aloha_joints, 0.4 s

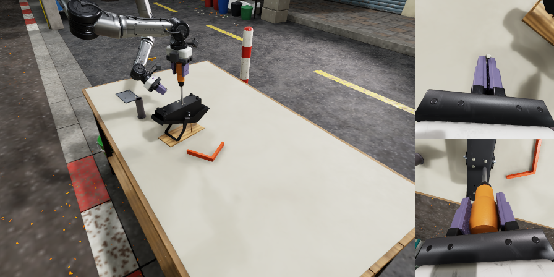R joints 62 25 -81 79 66 -82 -37, 562 -119 336, -1 0 -100, 100 2 -1, 37. L joints 4 14 -74 77 -50 -71 108, 313 67 98, 79 20 -58, 24 -97 0, 2. Torso joints 636. Base. Camera 1166 -1004 788, -37 70 -61, 88 47 0
[0.072, 0.245, -1.283, 1.341, -0.873, -1.247, 1.886, 0.02, 1.074, 0.430, -1.419, 1.377, 1.153, -1.425, -0.645, 0.39, 0.636, 0.000, 0.000, 0.000]

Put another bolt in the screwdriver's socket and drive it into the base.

[0.070, 0.238, -1.280, 1.331, -0.886, -1.260, 1.899, 0.00, 1.068, 0.431, -1.422, 1.378, 1.144, -1.416, -0.641, 0.00, 0.635, 0.000, 0.000, 0.000]
